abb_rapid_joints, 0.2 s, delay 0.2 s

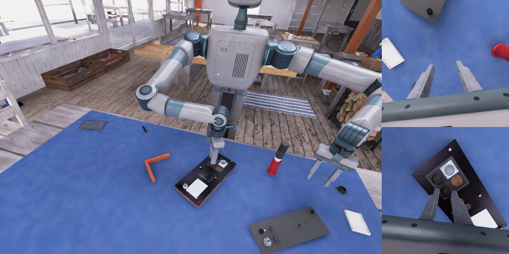R joints 68 16 -90 107 -112 91 -20, 487 10 56, -1 0 -100, 94 35 -1, 30. L joints 69 76 -86 111 -101 76 17, 483 478 86, 0 0 -100, -34 -94 0, 55. Torso joints 727. Base. Camera 1121 57 726, -77 -20 -61, -29 96 4
T_ROB_R: MoveAbsJ [67.9,16.3,-89.6,107.5,-111.9,90.6,-19.6], vmax, fine, tool0;
T_ROB_R: g_MoveTo 30.0;
T_ROB_L: MoveAbsJ [68.7,75.5,-86.2,111.5,-101.4,76.2,16.9], vmax, fine, tool0;
T_ROB_L: g_MoveTo 55.4;
Set_torso [727.0];
Set_base [0.0,0.0,0.0];

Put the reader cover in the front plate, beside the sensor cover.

T_ROB_R: MoveAbsJ [67.9,16.3,-89.6,107.4,-111.9,90.6,-19.6], vmax, fine, tool0;
T_ROB_R: g_MoveTo 20.0;
T_ROB_L: MoveAbsJ [65.1,84.5,-85.4,104.2,-97.5,71.1,10.2], vmax, fine, tool0;
